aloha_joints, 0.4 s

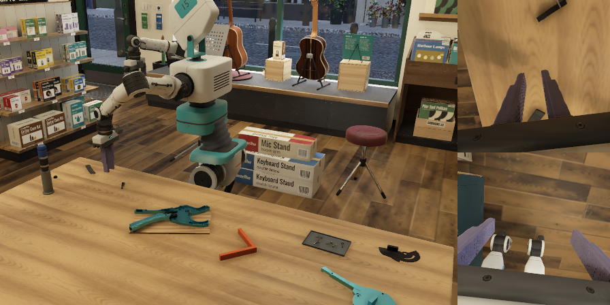R joints 104 18 -84 81 -79 102 -115, 486 -64 275, 0 0 -100, -1 -100 0, 128. L joints 21 109 -51 124 -91 57 -154, 269 463 54, -1 0 -100, -6 100 0, 27. Torso joints 331. Base. Camera -985 1880 868, 39 -84 -37, -90 -43 1
[0.370, 1.895, -0.895, 2.158, -1.580, 0.990, -2.691, 0.21, 1.807, 0.319, -1.465, 1.410, -1.373, 1.781, -2.012, 1.00, 0.331, 0.000, 0.000, 0.000]

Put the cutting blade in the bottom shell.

[0.370, 1.897, -0.897, 2.159, -1.580, 0.987, -2.691, 0.21, 1.808, 0.320, -1.465, 1.413, -1.373, 1.780, -2.009, 1.00, 0.331, -0.066, 0.000, -0.002]
